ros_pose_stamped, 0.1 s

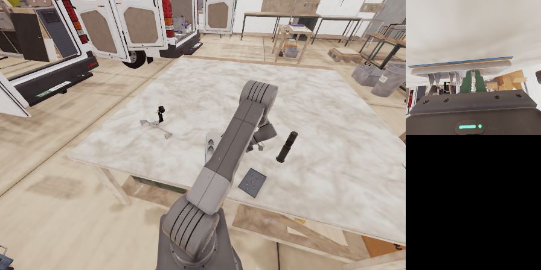R 508 -266 43, 14 78 -61, -98 18 1, 9. Base. Camera -86 -13 736, 73 -10 -68, -13 -99 0
pose: {position: {x: 0.5075, y: -0.2665, z: 0.0432}, orientation: {x: -0.575, y: 0.691, z: 0.284, w: 0.335}}
gripper: {position: 0.0086}
base: {forward: 0.0000, left: 0.0000, turn_left: 0.000}

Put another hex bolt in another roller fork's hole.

pose: {position: {x: 0.5068, y: -0.2712, z: 0.0483}, orientation: {x: -0.575, y: 0.691, z: 0.284, w: 0.335}}
gripper: {position: 0.0093}
base: {forward: 0.0000, left: 0.0002, turn_left: 0.000}
